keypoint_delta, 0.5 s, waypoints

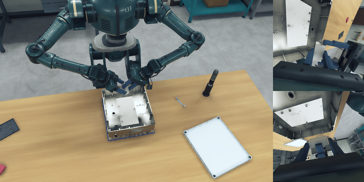R -32 1014 818, 69 71 14, -20 0 98, 64. L -12 1020 822, -69 71 -14, -70 -70 -14, 29. Base. Camera 1978, 3 79 62, 100 -4 0

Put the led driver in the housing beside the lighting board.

R492492499501499493498500506 L500500500520520504480480496 B500500500
